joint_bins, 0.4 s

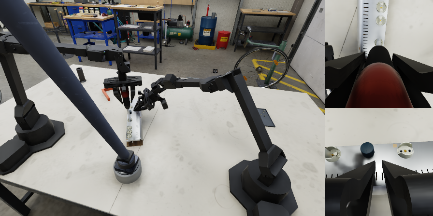R joints 55 42 71 49 51 95, 306 88 52, -27 65 -71, 92 38 1, 8. L joints 66 11 88 1 80 90, 225 90 160, -1 -2 -100, -40 91 -1, 35. Camera -310 -211 571, 77 20 -60, 26 -97 1

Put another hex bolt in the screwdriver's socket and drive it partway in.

128 128 128 128 128 128 32 128 127 121 128 136 128 91
